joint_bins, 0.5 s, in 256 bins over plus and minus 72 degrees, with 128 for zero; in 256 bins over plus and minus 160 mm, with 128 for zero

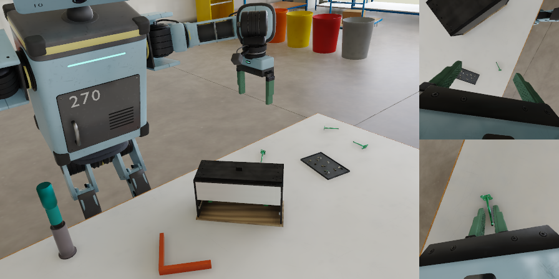R joints 76 69 -96 52 -57 82 -150, 335 -575 18, -29 45 -85, 84 54 -1, 18. L joints 113 73 -82 118 -83 100 -45, 399 367 312, 0 0 -100, -100 0 0, 110. Torso joints 467. Base. Camera 1148 -317 716, -73 49 -48, 59 80 -7

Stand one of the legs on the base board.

127 127 128 127 128 128 128 0 128 128 128 128 128 128 128 255 128 128 128 128
